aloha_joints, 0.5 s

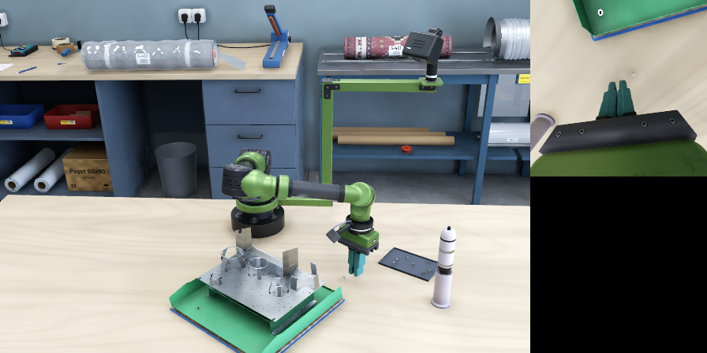R joints 5 74 85 105 -107 100 -75, 291 301 42, 1 -3 -100, -62 -78 2, 6. Camera 1553 246 907, -90 -13 -42, -12 99 -4
[0.095, 1.288, 1.483, 1.824, -1.864, 1.749, -1.315, 0.06]

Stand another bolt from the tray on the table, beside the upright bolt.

[0.302, 1.452, 1.536, 1.764, -1.775, 1.671, -1.389, 0.00]
